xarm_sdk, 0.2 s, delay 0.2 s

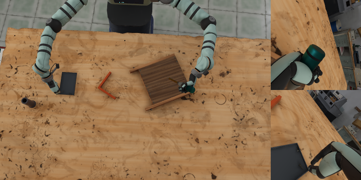R 736 -396 51, 0 2 -100, 91 41 0, 0, tips 13 31 103, 14 45 104, 5 37 59. L 735 316 194, 46 -88 12, -59 -20 78, 0, tips 12 -45 98, 18 -39 101, 4 -30 97. Base. Camera 1075 80 1466, -25 -1 -97, -5 100 1
right.set_servo_cartesian([736.1, -396.2, 51.2, 179.8, -0.9, 114.0])
right.set_gripper_position(0)
right.move_thumb(13.1, 30.5, 103.3)
right.move_index(14.0, 45.1, 104.5)
right.move_middle(5.2, 36.6, 58.9)
left.set_servo_cartesian([734.9, 315.9, 193.9, 81.0, -37.9, 33.1])
left.set_gripper_position(0)
left.move_thumb(11.9, -45.2, 98.3)
left.move_index(18.1, -39.1, 101.5)
left.move_middle(4.2, -30.2, 97.2)
base.move(0.0, 0.0, 0.0)

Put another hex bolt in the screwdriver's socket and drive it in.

right.set_servo_cartesian([736.7, -399.4, 50.0, 179.7, -0.1, 114.2])
right.move_thumb(13.0, 30.2, 103.5)
right.move_index(14.2, 45.1, 104.6)
right.move_middle(5.2, 36.5, 58.9)
left.set_servo_cartesian([682.8, 378.5, 200.7, 74.8, -47.8, 24.1])
left.move_thumb(17.9, -56.2, 93.3)
left.move_index(16.4, -30.3, 96.7)
left.move_middle(3.6, -28.0, 95.9)
base.move(-0.1, 0.1, 0.0)
